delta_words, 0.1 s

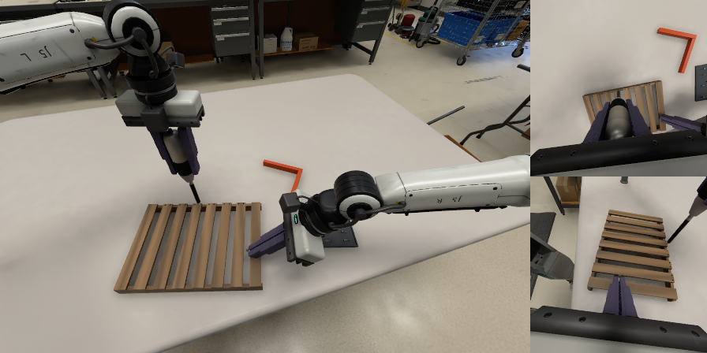R -21 467 198, -63 78 -1, -2 -1 100, 2. L -178 340 333, 0 100 -4, 100 0 -3, 36. Base. Head 1 48. Camera 514, 0 74 67, 100 0 0

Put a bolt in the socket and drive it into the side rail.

R right 2 down 10 tipright 1 close 1 L left 1 down 3 away 1 tipaway 0 close 10 B500500500
